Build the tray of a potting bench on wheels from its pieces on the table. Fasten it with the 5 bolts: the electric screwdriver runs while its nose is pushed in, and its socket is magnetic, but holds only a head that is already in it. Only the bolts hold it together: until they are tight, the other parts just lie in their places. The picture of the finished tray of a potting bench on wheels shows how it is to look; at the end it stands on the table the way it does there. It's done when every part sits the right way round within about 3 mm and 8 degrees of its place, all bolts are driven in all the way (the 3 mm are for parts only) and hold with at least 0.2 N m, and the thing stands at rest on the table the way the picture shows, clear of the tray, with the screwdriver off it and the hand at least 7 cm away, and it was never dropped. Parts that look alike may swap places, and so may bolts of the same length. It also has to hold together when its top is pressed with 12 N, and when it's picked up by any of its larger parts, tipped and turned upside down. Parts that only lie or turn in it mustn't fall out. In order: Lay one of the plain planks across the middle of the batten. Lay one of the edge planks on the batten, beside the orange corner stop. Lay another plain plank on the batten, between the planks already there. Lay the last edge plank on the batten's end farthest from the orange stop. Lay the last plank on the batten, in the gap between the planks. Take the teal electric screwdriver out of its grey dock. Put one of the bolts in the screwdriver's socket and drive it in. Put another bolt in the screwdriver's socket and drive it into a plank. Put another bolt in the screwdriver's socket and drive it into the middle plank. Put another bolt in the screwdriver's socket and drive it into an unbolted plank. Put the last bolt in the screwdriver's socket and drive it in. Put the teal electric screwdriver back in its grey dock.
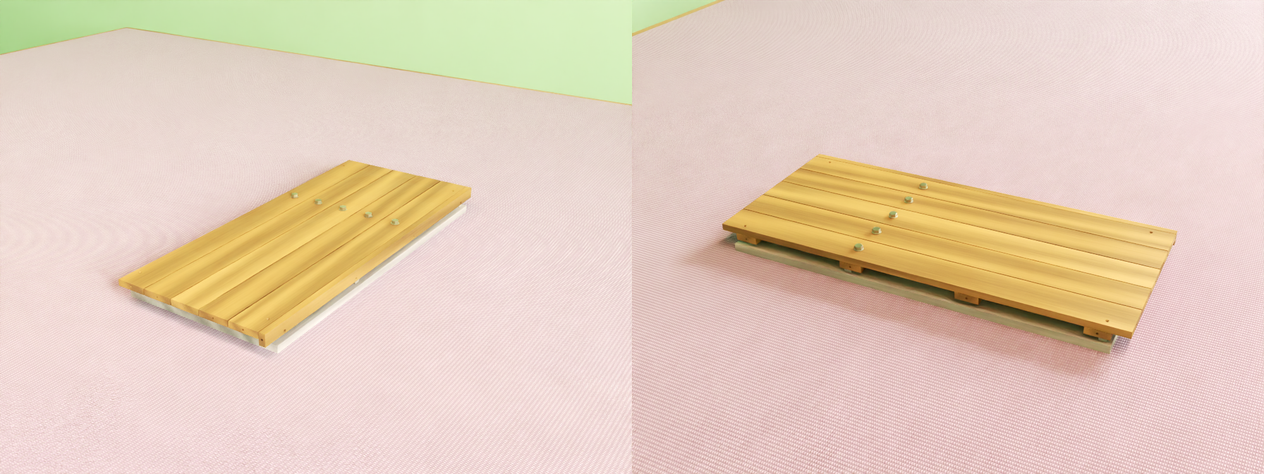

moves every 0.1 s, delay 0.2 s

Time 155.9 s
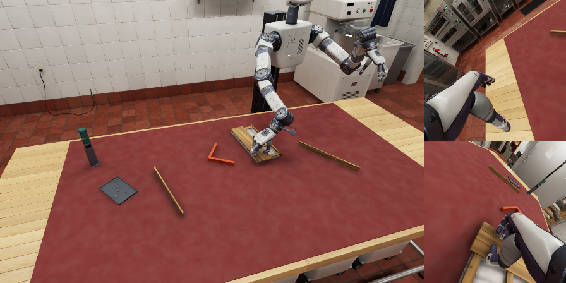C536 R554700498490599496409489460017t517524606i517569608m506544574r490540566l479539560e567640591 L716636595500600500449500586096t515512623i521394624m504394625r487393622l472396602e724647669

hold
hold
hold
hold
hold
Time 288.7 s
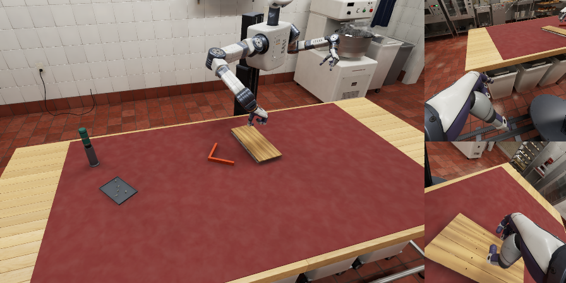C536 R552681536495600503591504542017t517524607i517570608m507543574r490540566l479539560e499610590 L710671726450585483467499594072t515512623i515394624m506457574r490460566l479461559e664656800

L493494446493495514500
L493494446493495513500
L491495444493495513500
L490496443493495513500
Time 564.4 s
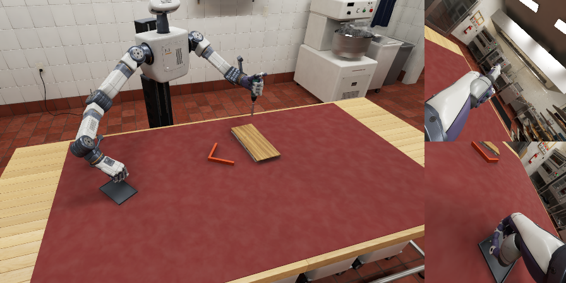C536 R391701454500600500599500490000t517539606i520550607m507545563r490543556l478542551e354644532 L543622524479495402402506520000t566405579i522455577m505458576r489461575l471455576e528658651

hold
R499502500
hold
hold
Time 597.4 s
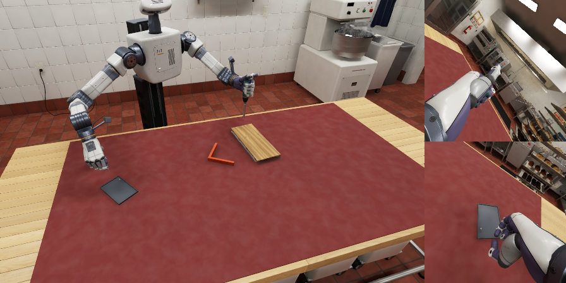C536 R378686461515598513536507407002t517535606i519559608m507544574r490541566l478539559e322652547 L532622521480495402402506520000t566405579i522455577m505458576r489461575l471455576e516658648

R507505499502531496500
R508505500502533496500
R509504500501533496500
R508506500500534495500
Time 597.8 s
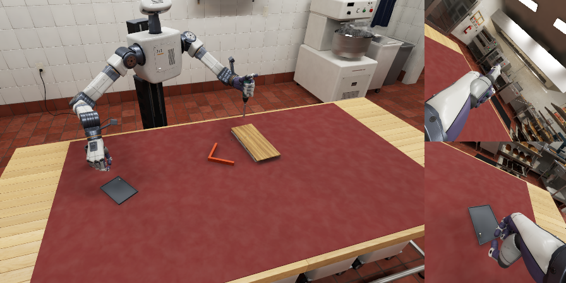C536 R381687460523597509502509400002t517535606i519559608m507544574r490541566l478539559e324655548 L532622521480495402402506520000t566405579i522455577m505458576r489461575l471455576e516658648

R507507499500533495500
R507508499500532495500
R507508500500529496500
R506508501499524497500
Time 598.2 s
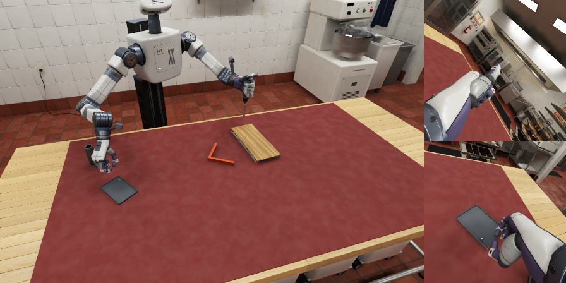C536 R385689459531595497459511410002t517535606i519559608m507544574r490541566l478539559e331662548 L532622521480495402402506520000t566405579i522455577m505458576r489461575l471455576e516658648

R504509501499518498500
R502513500499512499500
R501518500500507499500
R501518500
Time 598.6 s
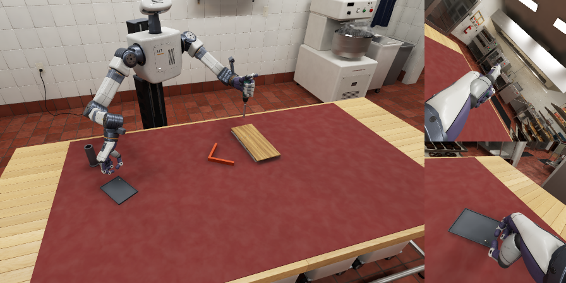C536 R387692459532593485432512428002t517535606i519559608m507544574r490541566l478539559e339667548 L532622521480495402402506520000t566405579i522455577m505458576r489461575l471455576e516658648

R501514501500501500500e500502502
R501508501
hold
R500500500
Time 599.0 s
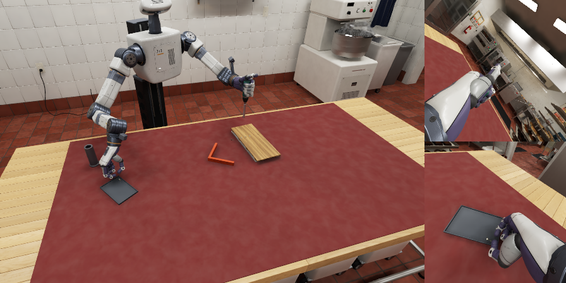C536 R388699459532593483427513433002t517535606i519559608m507544574r490541566l478539559e341670549 L532622521480495402402506520000t566405579i522455577m505458576r489461575l471455576e516658648

hold
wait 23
R501501499
R503504497500502500500
R504506496500503500500
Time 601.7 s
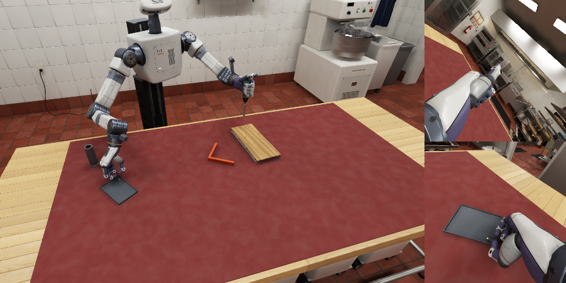C536 R388699459532593483427513433002t517535606i519559608m507544574r490541566l478539559e341670549 L532622521480495402402506520000t566405579i522455577m505458576r489461575l471455576e516658648

R504507496
R503506498500501500500
R502506498
R501506499
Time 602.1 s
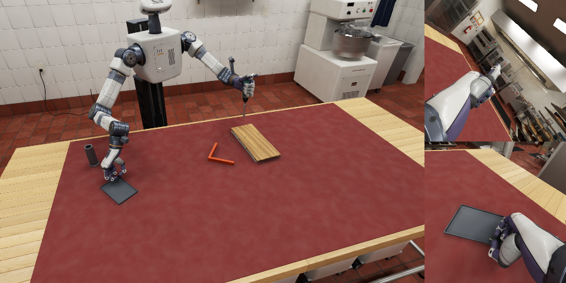C536 R389701457531593482425513435002t517535606i519559608m507544574r490541566l478539559e343670548 L532622521480495402402506520000t566405579i522455577m505458576r489461575l471455576e516658648

R500505499
R500503500
hold
hold
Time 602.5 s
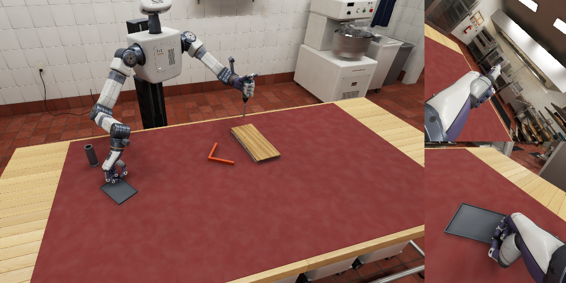C536 R390704457531593482425513435002t517535606i519559608m507544574r490541566l478539559e344671548 L532622521480495402402506520000t566405579i522455577m505458576r489461575l471455576e516658648

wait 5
R499501500
R498502499
R497503498
R496503498
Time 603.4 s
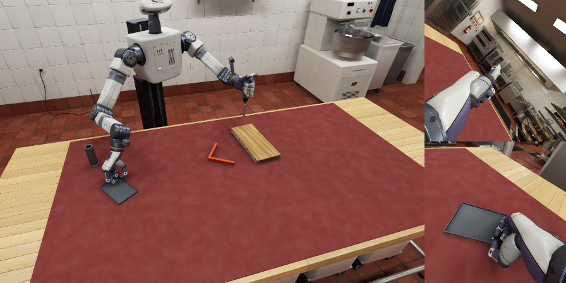C536 R390704457531593482425513435001t518535606i519559608m507544574r490541566l478539559e344671548 L532622521480495402402506520000t566405579i522455577m505458576r489461575l471455576e516658648

R496503498t500500501
R496503498499500502500
R496502498498500503500
R497502498498500503500i499500500
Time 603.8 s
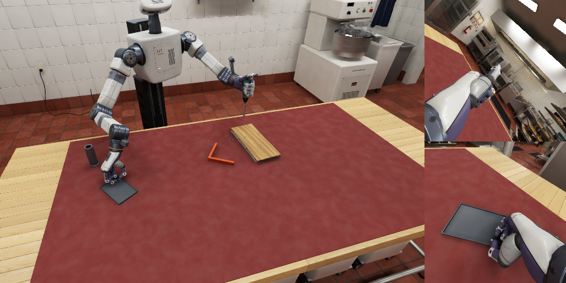C536 R389704456532593482425513435001t518535606i519558608m507544574r490541566l478539559e344671548 L532622521480495402402506520000t566405579i522455577m505458576r489461575l471455576e516658648

R497501498498500502500
Ri499501501
Ri499502501
hold
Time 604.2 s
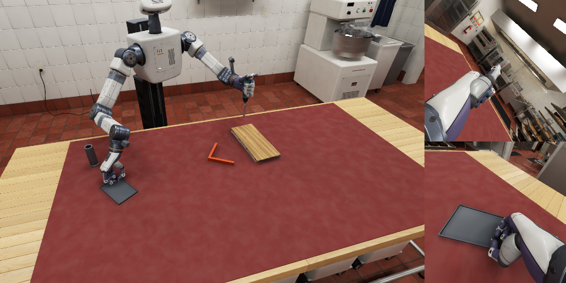C536 R387705455528594479425508434001t518535607i518558607m507544574r490541566l478539559e343671548 L532622521480495402402506520000t566405579i522455577m505458576r489461575l471455576e516658648

hold
Re520518510
R500502500i499502501
R501504501
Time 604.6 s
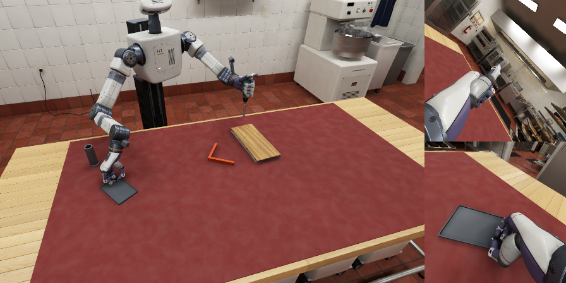C536 R387705455528594479425507434001t518535607i518558607m507544574r490541566l478539559e343671548 L532622521480495402402506520000t566405579i522455577m505458576r489461575l471455576e516658648

R500505500
hold
Rt500501499i500500501
Rt500503498i500498499m500500498r500500499l501500499
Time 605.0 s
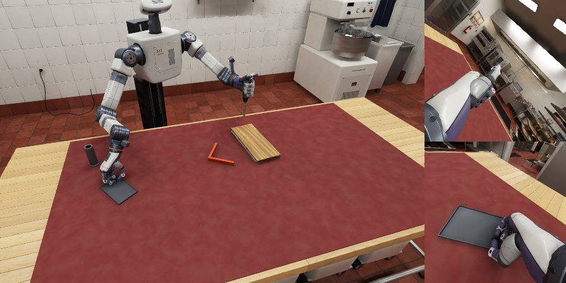C536 R387705455528594479425507434001t518535607i518559607m507544574r490541566l478539559e348675551 L532621522480495402402506520000t566405579i522455577m505458576r489461575l471455576e516658648

R500505501t500505498i500496499m500500497r500500497l501500497
R501505501t500504498m500500497
R500502501i500498500m500500497r500500497
R501505501t500502499m500500497r500500497l500500498
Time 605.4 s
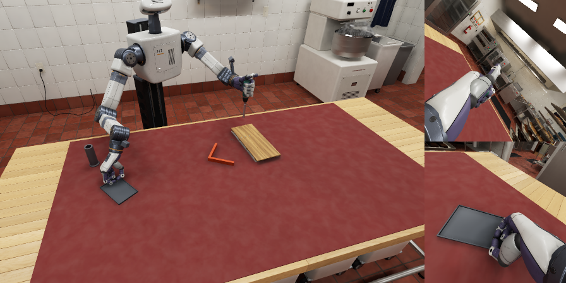C536 R387705455528594479425507434000t518538605i519556605m507544572r490541564l479539557e348675551 L532622521480495402402506520000t566405579i522455577m505458576r489461575l471455576e516658648

Ri500499500m500500497l500500498
R501506500t500502500i500498500m500500497r500500497l500501498
Rm500500497r500500497l500501498
Rm500500497l500501498
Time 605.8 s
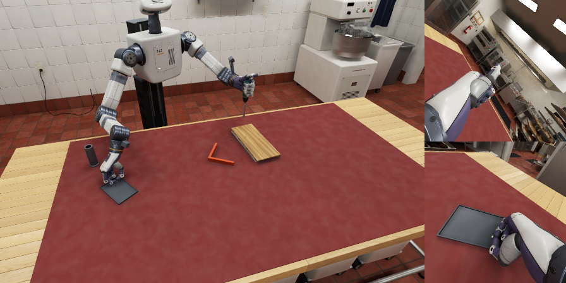C536 R387705455528594478425507434000t518540604i519555605m507544568r490541561l479539555e348676551 L532621522480495402402506520000t566405579i522455577m505458576r489461575l471455576e516658648

Rt500503499m500500497r500501497l500501498
Rm500500497l500501498
Rm500501498
Ri500498500r499501499
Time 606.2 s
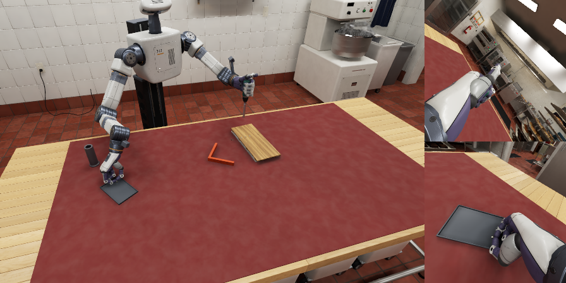C536 R387705455527594478425507434000t518540605i519554605m507544565r490541558l479541552e348676551 L532621522480495402402506520000t566405579i522455577m505458576r489461575l471455576e516658648

hold
Rr499502499
hold
Re535523515
R501505501
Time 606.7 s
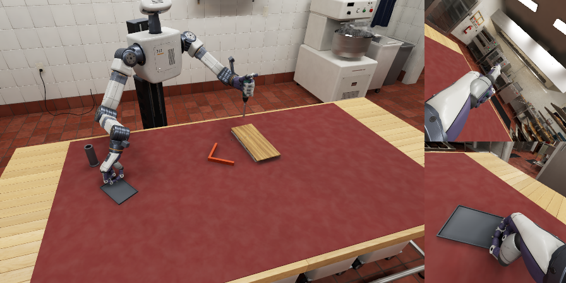C536 R387705455527594478425507434000t518541605i519554605m507545563r490543556l478541551e348676551 L532621522480495402402506520000t566405579i522455577m505458576r489461575l471455576e516658648

R501504501
R501503500
R500501500
R501499500
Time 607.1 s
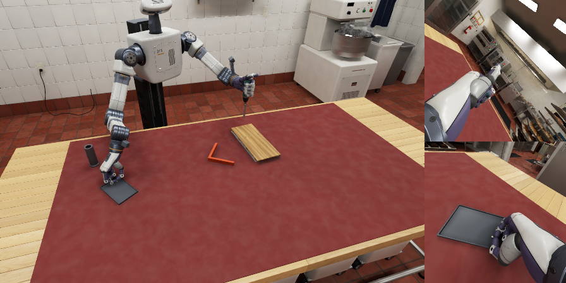C536 R387705455528594479425507434000t518541605i519554606m507545563r489543556l478541551e357681555 L532622522480495402402506520000t566405579i522455577m505458576r489461575l471455576e516659648

R501497500
Rt500503499
R499497499i500497499
hold
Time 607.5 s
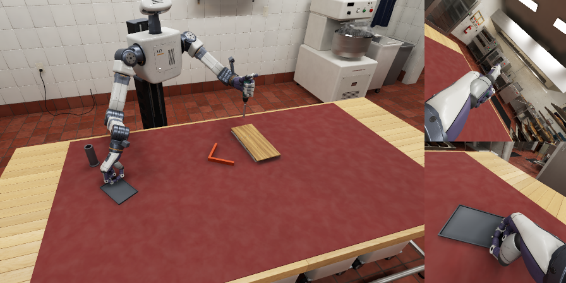C536 R387705455528594479425508434000t518541605i519554606m507545563r489543556l478541551e357681554 L532622521480495402402506520000t566405579i522455577m505458576r489461575l471455576e516659648

Ri501496499
Rt501504498
hold
hold
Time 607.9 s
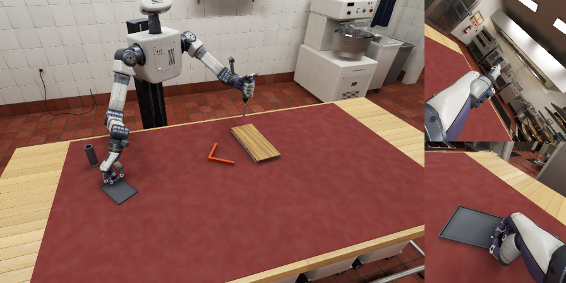C536 R387704455528594479425508434000t518541605i519554607m507545563r489543556l478541551e357681554 L532622521480495402402506520000t566405579i522455577m505458576r489461575l471455576e516658648

hold
Ri500496498
hold
hold
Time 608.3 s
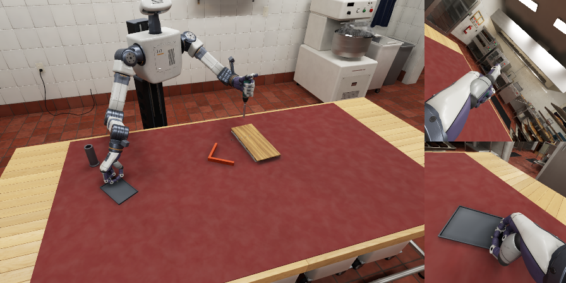C536 R387704455528594479425508434000t518541605i519554607m507545563r489543556l478541551e357681554 L532622521480495402402506520000t566405579i522455577m505458576r489461575l471455576e516658648

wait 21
Rt500504498
hold
hold
hold
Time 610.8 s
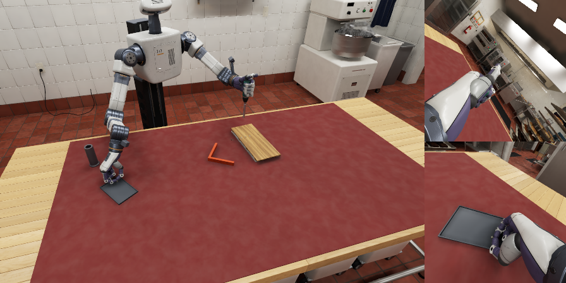C536 R387704455528594479425508434000t518541606i519554607m507545563r489543556l478541551e357681554 L532622521480495402402506520000t566405579i522455577m505458576r489461575l471455576e516658648

hold
hold
hold
Ri501496497
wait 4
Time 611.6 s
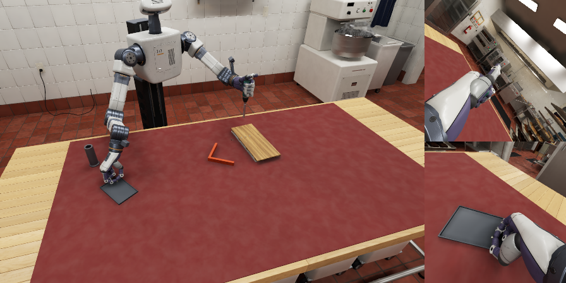C536 R387704455528594479425508434000t518541606i519554607m507545563r489543556l478541551e357681554 L532622521480495402402506520000t566405579i522455577m505458576r489461575l471455576e516658648

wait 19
R500499501 L499498500
R500497501 L495495499
R500494501 L489491498
R500491501 L482487496500502500500
R500488501 L477483494501503500500
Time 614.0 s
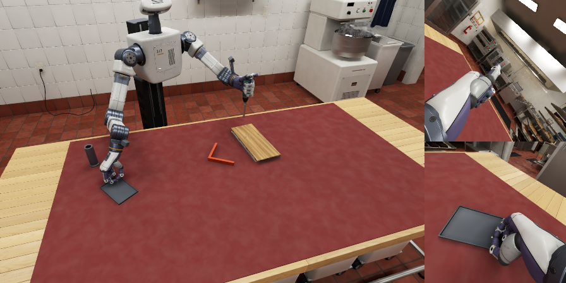C536 R387704455528594479425508434000t518541605i519554607m507545563r489543556l478541551e357681554 L531621521480495402402506520000t566405579i522455577m505458576r489461575l471455576e516658648

R500485501 L471476493501505500500
R500482500499499500500 L466471492500506500500e503483487
R500476501498497499500 L464469491500508500500
R502470502498495497500 L463470490500509499500
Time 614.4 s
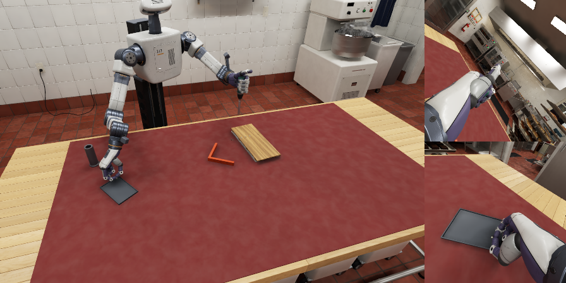C536 R387700455528594479425508434000t518541605i519554607m507545563r489543556l478541551e357680553 L524616520477495403403506522000t566405579i522455577m505458576r489461575l471455576e516656645

R504465504497493496500 L464472490501510499500
R506463506496491496500 L466474490501510500500e503479486
R508464508495490495500 L469475490500509500500e503478486
R508465508495490495500e491496498 L471475490500508500500
